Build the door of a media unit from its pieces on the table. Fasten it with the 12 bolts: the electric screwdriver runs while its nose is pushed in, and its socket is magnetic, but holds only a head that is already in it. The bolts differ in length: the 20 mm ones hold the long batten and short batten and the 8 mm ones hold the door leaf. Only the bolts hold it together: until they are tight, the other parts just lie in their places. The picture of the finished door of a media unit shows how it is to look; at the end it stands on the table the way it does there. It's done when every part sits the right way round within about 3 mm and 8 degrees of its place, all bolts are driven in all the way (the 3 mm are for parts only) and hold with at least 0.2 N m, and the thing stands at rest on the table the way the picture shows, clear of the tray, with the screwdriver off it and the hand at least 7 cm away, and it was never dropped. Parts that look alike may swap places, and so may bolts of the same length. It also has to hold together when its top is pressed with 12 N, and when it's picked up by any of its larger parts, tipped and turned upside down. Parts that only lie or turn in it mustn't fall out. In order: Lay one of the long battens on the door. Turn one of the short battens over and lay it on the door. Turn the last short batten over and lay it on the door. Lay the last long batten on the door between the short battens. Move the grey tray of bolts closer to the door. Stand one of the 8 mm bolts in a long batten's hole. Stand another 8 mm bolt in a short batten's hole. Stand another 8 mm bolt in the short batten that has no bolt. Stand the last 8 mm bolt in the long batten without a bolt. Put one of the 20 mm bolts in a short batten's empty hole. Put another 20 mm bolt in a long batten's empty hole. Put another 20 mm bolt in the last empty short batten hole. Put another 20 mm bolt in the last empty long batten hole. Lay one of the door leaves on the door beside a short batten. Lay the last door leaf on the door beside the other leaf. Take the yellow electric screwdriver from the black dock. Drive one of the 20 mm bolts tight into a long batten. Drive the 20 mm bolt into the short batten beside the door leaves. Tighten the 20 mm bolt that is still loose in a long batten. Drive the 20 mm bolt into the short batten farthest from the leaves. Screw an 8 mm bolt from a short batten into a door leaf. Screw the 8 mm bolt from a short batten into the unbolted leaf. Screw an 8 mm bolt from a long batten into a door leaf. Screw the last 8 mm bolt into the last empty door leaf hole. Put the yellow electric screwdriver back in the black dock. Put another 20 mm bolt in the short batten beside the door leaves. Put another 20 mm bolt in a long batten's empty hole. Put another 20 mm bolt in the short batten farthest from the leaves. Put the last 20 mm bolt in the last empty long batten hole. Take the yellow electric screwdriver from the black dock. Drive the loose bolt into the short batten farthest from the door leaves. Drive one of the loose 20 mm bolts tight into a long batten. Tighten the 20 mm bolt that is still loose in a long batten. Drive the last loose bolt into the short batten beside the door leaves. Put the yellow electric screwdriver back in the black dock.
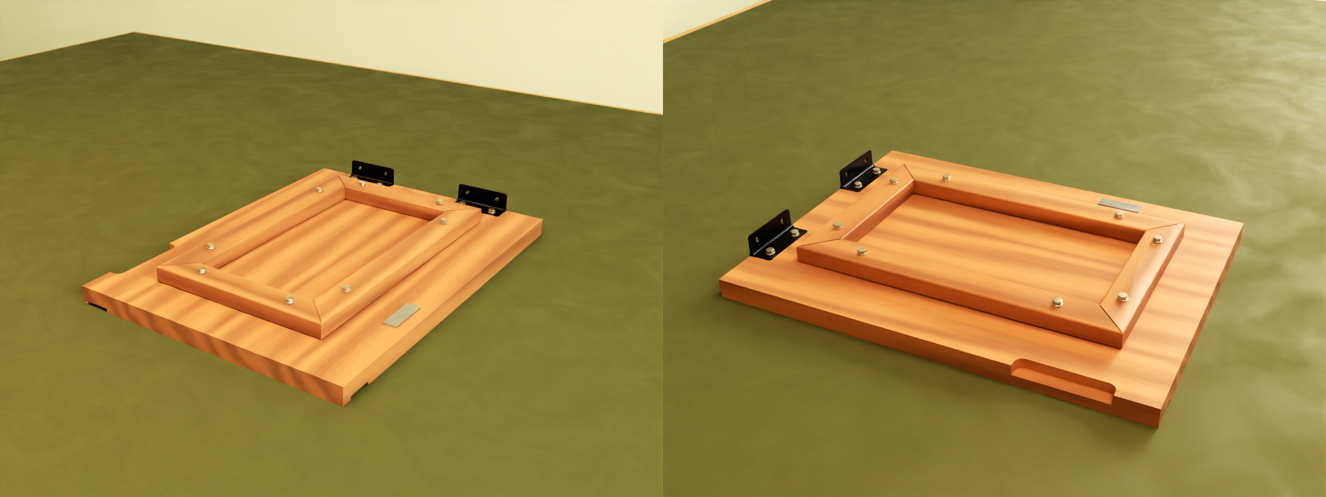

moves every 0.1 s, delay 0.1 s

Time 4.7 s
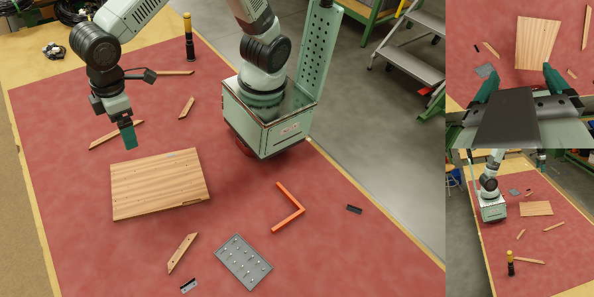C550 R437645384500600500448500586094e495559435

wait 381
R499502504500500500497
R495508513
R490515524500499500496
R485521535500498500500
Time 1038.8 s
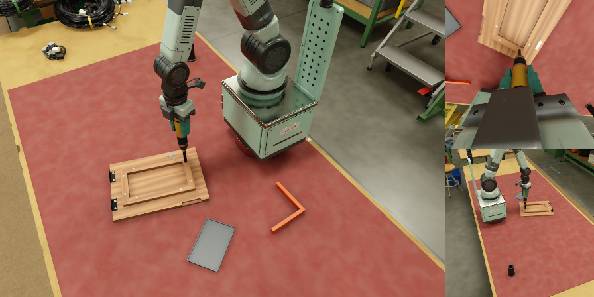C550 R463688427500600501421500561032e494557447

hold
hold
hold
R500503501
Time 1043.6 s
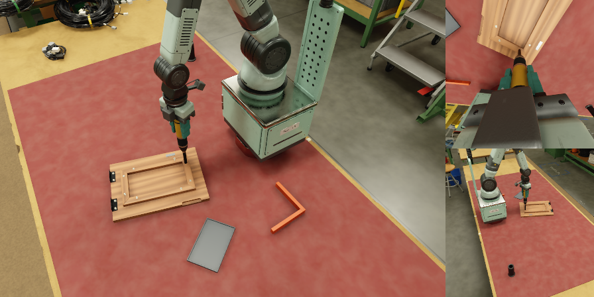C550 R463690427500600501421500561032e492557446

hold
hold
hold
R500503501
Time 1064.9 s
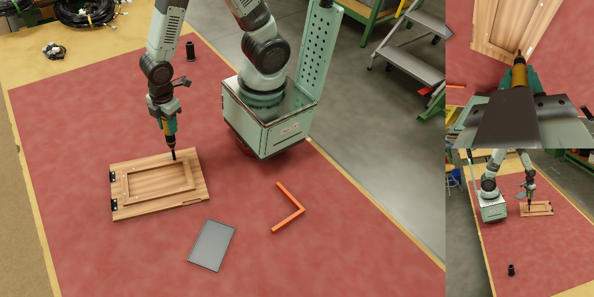C550 R453689430500600501421500562032e488559448

hold
hold
R500503500
hold
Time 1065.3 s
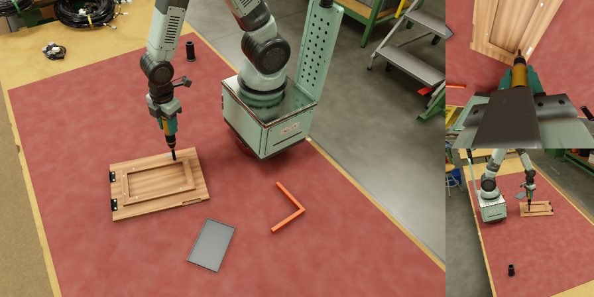C550 R453689430500600500421500562032e488559449

hold
hold
hold
R500503500
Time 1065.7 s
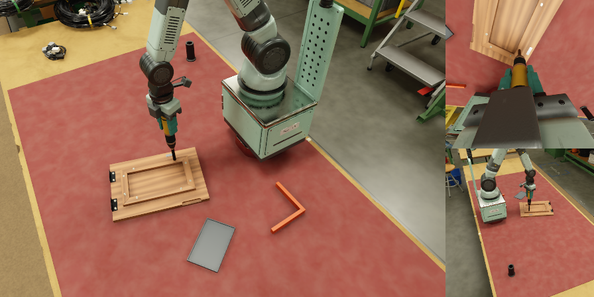C550 R453689430500600501421500562032e487559448

hold
hold
R501503501
hold
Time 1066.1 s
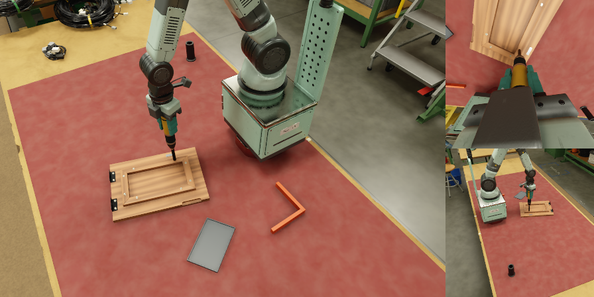C550 R453690430500600501421500562032e487559448

hold
R500503500
hold
hold
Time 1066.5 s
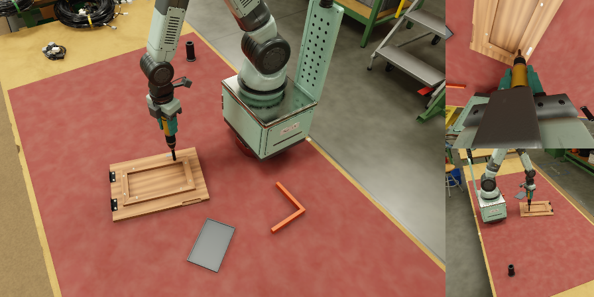C550 R453690430500600501421500562032e487559448

hold
hold
R500503500
hold
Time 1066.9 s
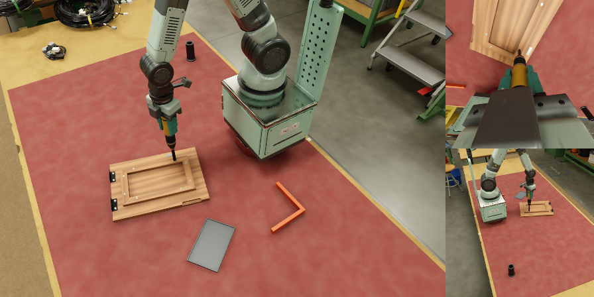C550 R453690430500600501421500562032e487559448

hold
R501503501
hold
hold
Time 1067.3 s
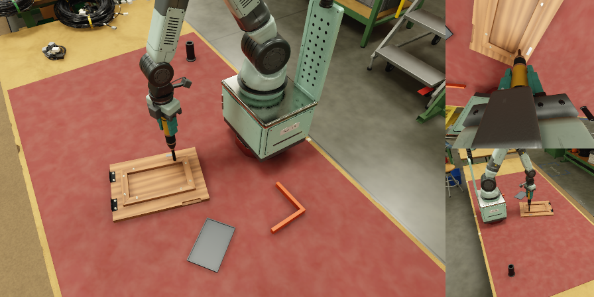C550 R453690430500600500421500561032e487559448

R500503500
hold
hold
hold
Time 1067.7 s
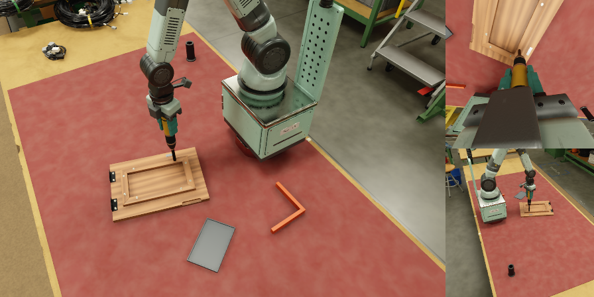C550 R453690430500600501421500561032e487559448

hold
hold
hold
hold
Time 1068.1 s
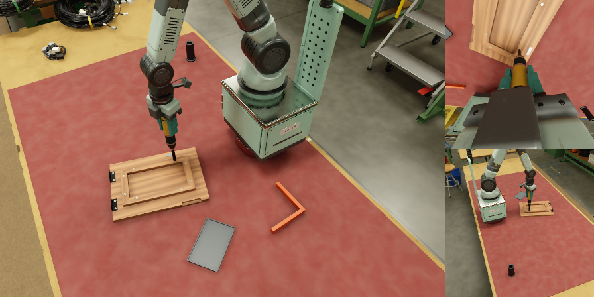C550 R453690430500600501421500562032e487559448

R500504500
hold
R500503500
hold
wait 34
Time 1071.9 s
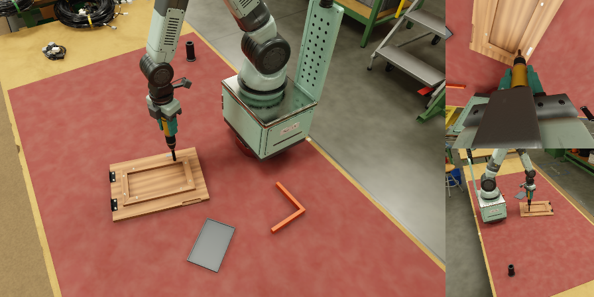C550 R453690430500600501421500562032e487560448

hold
hold
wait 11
R500499501500498500500
R500493501500495500500
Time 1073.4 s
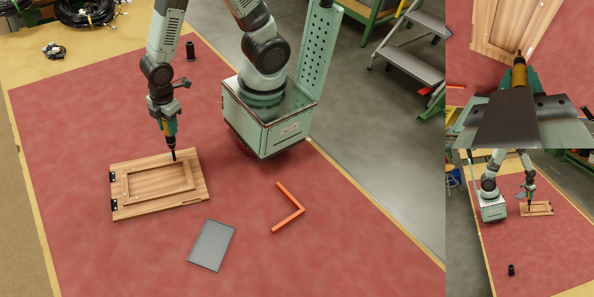C550 R453690430501600501421500561032e487559448

R500488500
R501482500500500500500
R496482494500503500500
R488487486
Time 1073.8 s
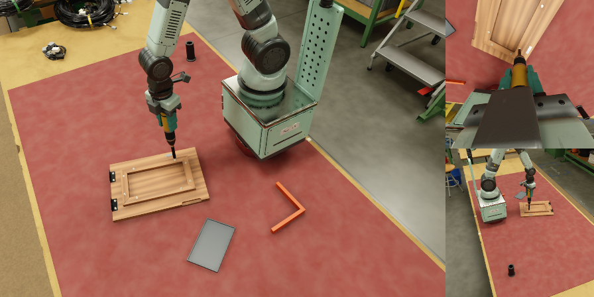C550 R453684429500600501420500560032e492557450

R479490474
R472488464
R469488459
R469493460
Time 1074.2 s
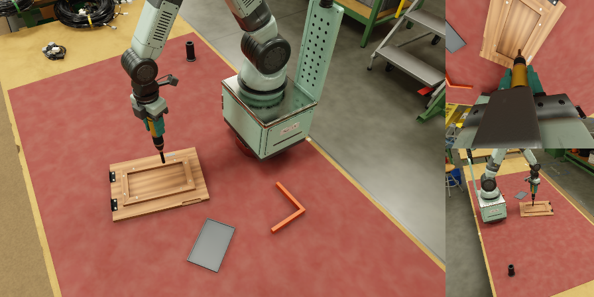C550 R444680418501600501420500560032e489559447

R469499461499501501500
R469503460
R471505461
R472507465
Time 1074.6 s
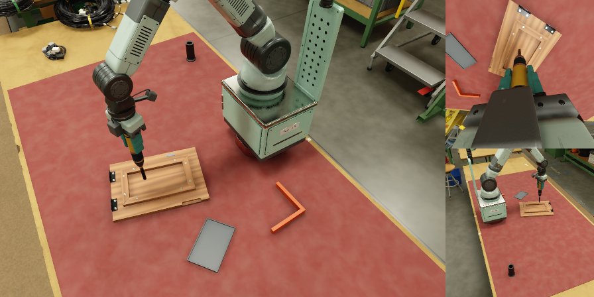C550 R431680401500600500421500561032e481566439

R478508473
R488510484
R496508493
hold
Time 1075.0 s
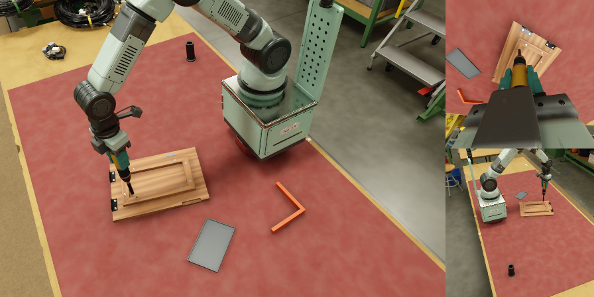C550 R424684391500600500421500561032e473575431

R499500500
hold
hold
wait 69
R504499499
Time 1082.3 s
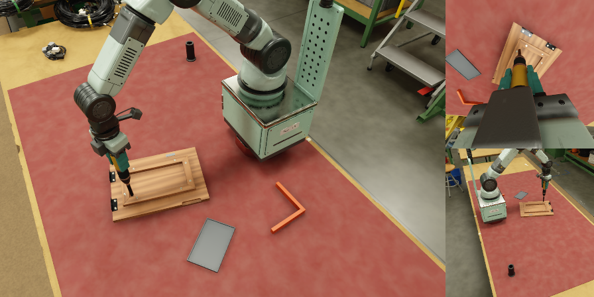C550 R424685391500600500421500561032e473575431

R510500499
R511501498
R506501499
R501501499
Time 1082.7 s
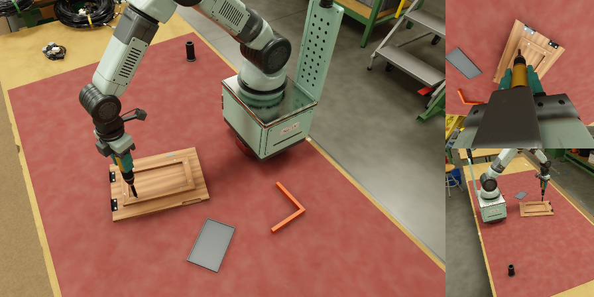C550 R427685391500600500421500561032e475574430

R500501500
R500501500
R500501500
R500501500
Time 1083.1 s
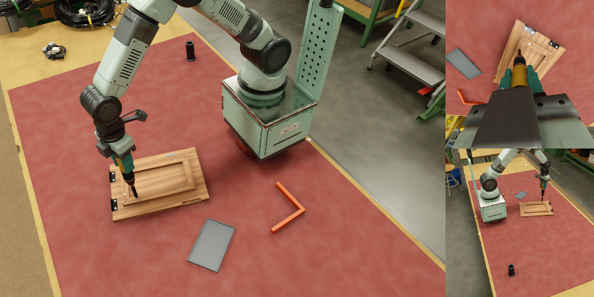C550 R427686391500600500421500561032e474574430

R500501500
R500501500
R500501500
hold
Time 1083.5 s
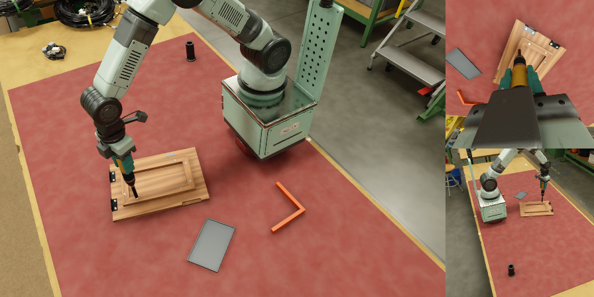C550 R427687391500600500421500561032e474575430

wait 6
R500500500
R500501500
R500503500
R500504500
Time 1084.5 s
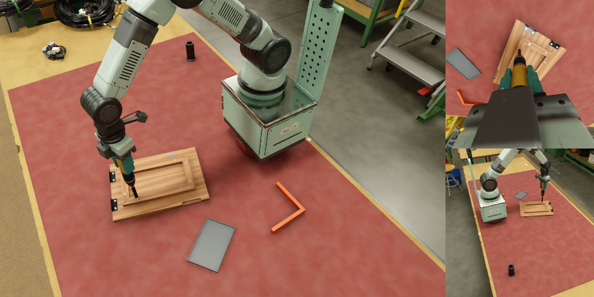C550 R427687391500600500421500561032e474575430

hold
hold
R501503500
R501503500
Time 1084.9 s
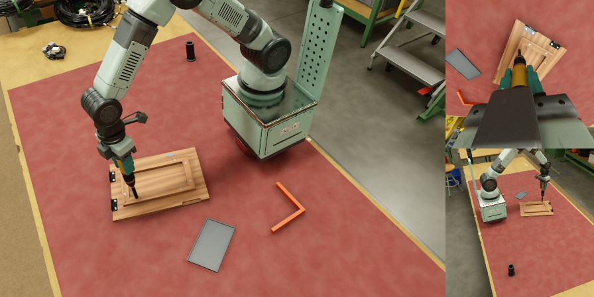C550 R427688391500600500421500561032e474575430

hold
R500503501
hold
R500504500
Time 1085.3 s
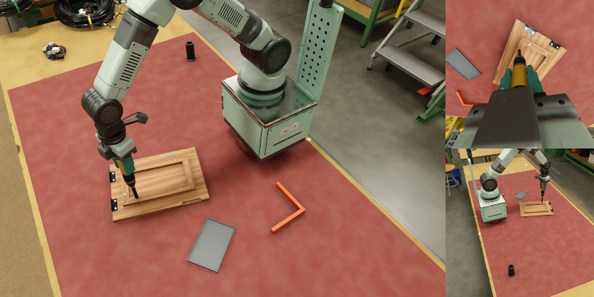C550 R427688391500600500421500561032e474575430

hold
hold
hold
hold
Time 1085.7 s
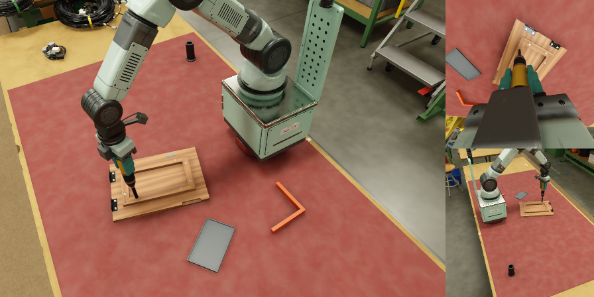C550 R427688391500600500421500561032e474575429

R500504501
hold
hold
hold
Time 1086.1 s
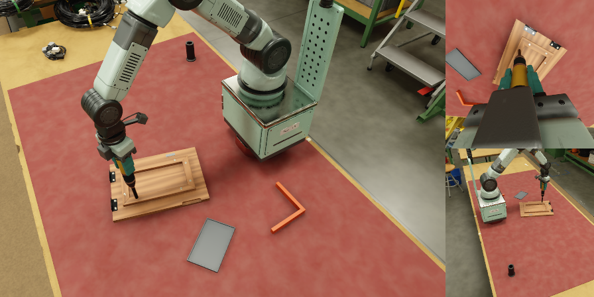C550 R427688391500600500421500561032e473575430

hold
R501504500
hold
hold
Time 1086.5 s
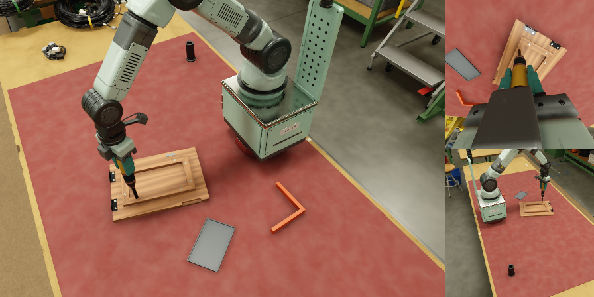C550 R427689391500600500421500561032e473575429

hold
hold
hold
hold
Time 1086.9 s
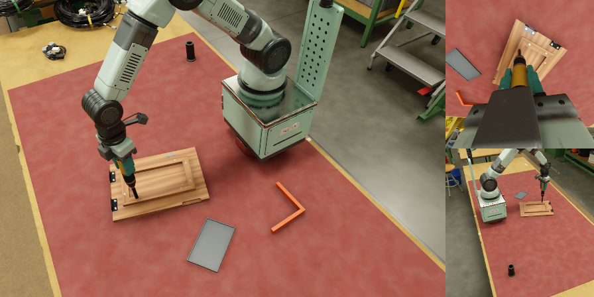C550 R427689391500600500421500561032e473575429

hold
hold
hold
hold
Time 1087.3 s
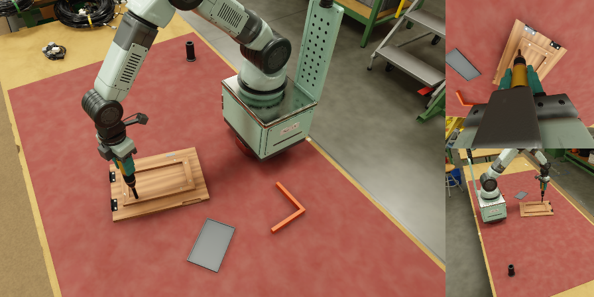C550 R427689391500600500421500561032e473575429

hold
R500504500
hold
hold
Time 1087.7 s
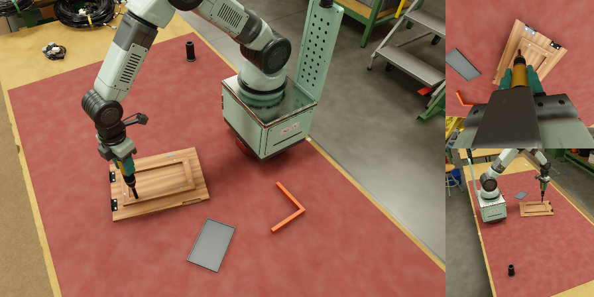C550 R427689391500600500421500561032e473576429

hold
hold
R501504500
hold
